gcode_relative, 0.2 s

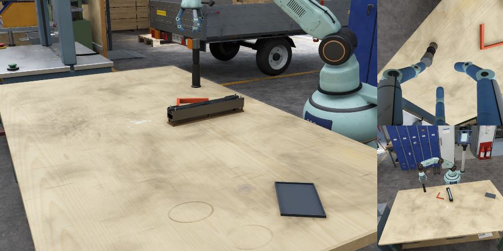R 313 -524 272, 1 -1 -100, 95 32 1, 66, tips 0 -41 147, 35 20 146, -35 20 146. Base. Camera 1170 1116 489, -43 -84 -34, -89 46 -1

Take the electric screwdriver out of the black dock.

G91 G1 X-15.5 Y-18.6 Z-1.5 A0.1 B0.0 C-10.3 S65.9
